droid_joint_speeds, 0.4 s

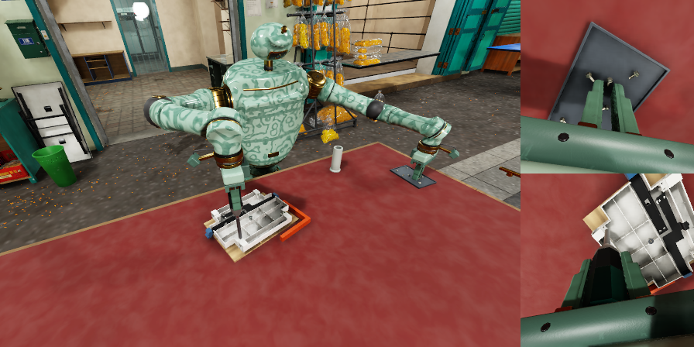R joints 122 48 -102 79 138 -113 -13, 598 -332 189, 0 0 -100, -99 17 0, 33. L joints 71 49 -47 66 104 -118 -120, 593 451 15, 0 0 -100, 22 -97 0, 11. Torso joints 201. Base. Camera 1079 -452 598, -77 32 -55, 41 91 -5

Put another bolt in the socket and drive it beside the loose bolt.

[-0.01, -0.02, 0.01, -0.04, 0.00, 0.00, -0.02, 1.00, 0.00, 0.00, 0.00, -0.01, 0.00, 0.00, -0.01, 1.00, 0.000, 0.000, 0.000, 0.000]
